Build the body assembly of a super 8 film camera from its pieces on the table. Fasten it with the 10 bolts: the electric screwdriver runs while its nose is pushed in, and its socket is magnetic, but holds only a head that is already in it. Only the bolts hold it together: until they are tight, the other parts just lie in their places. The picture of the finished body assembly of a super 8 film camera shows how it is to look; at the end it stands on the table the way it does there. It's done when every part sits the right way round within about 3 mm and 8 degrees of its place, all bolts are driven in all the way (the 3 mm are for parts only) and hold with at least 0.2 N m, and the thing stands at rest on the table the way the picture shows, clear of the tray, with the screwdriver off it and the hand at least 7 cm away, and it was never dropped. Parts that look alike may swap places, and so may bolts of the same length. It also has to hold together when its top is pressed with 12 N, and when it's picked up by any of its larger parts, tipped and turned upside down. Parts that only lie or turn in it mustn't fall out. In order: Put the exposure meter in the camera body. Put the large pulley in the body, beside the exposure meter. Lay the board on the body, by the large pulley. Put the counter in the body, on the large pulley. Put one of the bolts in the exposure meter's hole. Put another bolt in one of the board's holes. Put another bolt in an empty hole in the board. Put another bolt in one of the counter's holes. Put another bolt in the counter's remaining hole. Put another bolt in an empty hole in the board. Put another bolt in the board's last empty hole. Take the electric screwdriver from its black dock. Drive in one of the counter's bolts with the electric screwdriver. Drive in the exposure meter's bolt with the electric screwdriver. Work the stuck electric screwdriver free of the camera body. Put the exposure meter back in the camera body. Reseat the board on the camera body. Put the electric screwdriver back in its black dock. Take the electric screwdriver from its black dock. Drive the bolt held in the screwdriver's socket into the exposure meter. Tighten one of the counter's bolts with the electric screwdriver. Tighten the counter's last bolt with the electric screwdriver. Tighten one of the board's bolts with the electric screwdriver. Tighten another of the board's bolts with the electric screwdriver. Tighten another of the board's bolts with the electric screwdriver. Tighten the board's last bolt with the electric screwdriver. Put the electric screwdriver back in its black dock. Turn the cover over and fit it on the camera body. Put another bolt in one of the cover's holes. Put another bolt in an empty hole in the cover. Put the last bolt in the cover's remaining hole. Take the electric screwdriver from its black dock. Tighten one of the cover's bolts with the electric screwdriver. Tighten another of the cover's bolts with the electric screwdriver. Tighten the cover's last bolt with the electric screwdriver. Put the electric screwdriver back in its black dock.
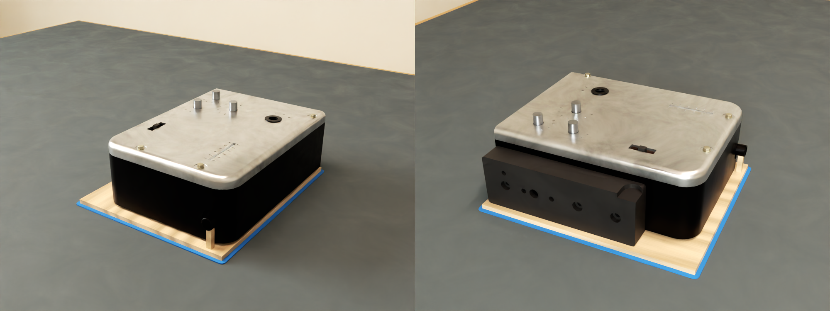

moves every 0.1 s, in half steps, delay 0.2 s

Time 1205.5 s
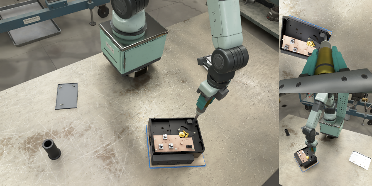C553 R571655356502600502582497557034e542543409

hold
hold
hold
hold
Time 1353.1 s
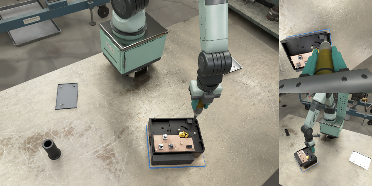C553 R567659355512599502599487507032e541543408

hold
R501510502
R500506500
hold
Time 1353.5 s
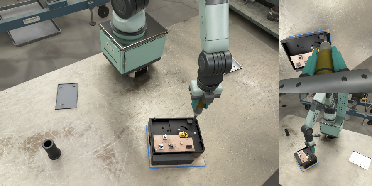C553 R567659355512599503599487507033e541543408

hold
hold
hold
hold
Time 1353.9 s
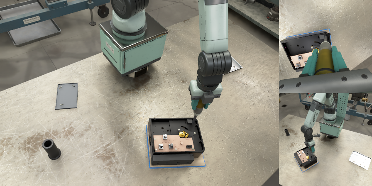C553 R567659355513599503599487507033e541543408

hold
hold
hold
R501508502
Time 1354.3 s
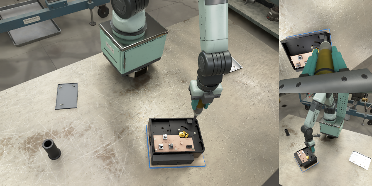C553 R567659355513599503599487507032e541543408

hold
hold
hold
hold
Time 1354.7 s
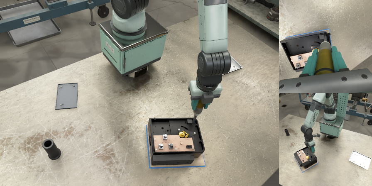C553 R567659355513599503599487507033e541543408

R500506500
hold
hold
hold
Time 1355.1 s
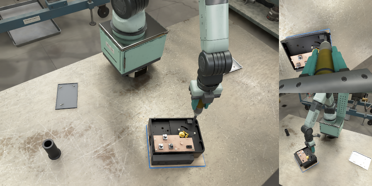C553 R567659355513599503599487507033e541543408

R501508502
hold
R500506500
hold
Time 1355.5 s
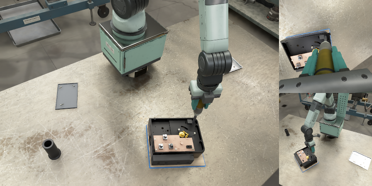C553 R567659355513599502599487507033e541542408

hold
hold
hold
hold
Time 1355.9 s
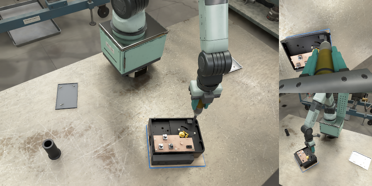C553 R567659355512599503599487507033e541543408

hold
hold
hold
hold
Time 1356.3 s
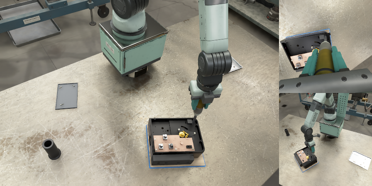C553 R567659355513599503599487507033e541543408

hold
hold
R501508502
hold
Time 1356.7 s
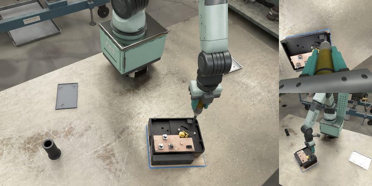C553 R567659355513599503599487507033e540543408

R500506500
hold
R501508502
R501506502
